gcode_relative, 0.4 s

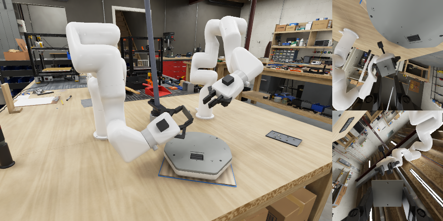R 415 -65 195, 0 91 42, -77 -27 58, 57. L 414 65 242, -1 -87 -50, 94 16 -31, 24. Camera 978 -419 456, -84 41 -34, 43 90 2

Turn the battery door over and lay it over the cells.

T1 G91 G1 X0.0 Y0.0 Z0.0 A0.0 B0.0 C0.0 S47.8
T2 G91 G1 X0.4 Y-19.3 Z1.2 A-2.5 B12.7 C6.6 S24.4
